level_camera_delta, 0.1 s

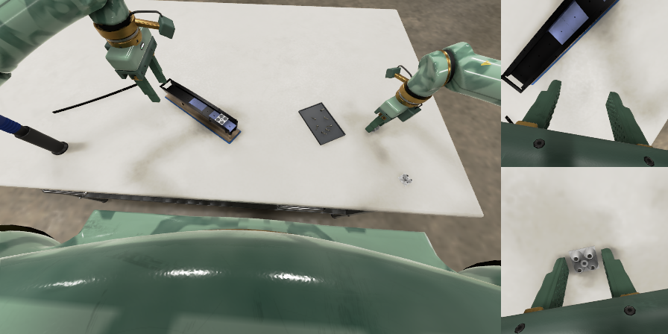R 419 471 333, 0 100 0, 87 0 49, 42. L -243 333 352, 0 100 0, -7 0 -100, 56. Base. Camera 483, 0 93 36, 100 0 0

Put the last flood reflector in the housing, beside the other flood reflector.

R500501499500500500490 L500500500 B500500500
